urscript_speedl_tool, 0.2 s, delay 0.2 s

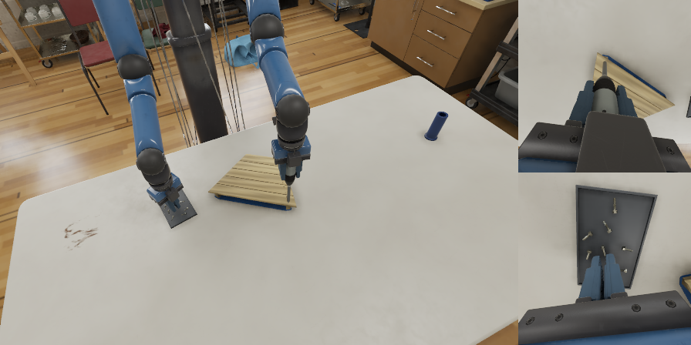R -332 801 542, 0 100 1, 65 0 76, 8. L 52 643 536, 0 100 0, -99 0 -17, 33. Base. Camera 832, -4 76 64, 100 6 0

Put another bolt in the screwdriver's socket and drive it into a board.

speedl(in_tool([0.000, 0.001, 0.024, 0.00, 0.00, 0.00]), a=5) # right
rq_move(231) # right
speedl(in_tool([0.000, 0.000, 0.000, 0.00, 0.00, 0.00]), a=5) # left
rq_move(255) # left
set_base([0.000, 0.000, 0.00])
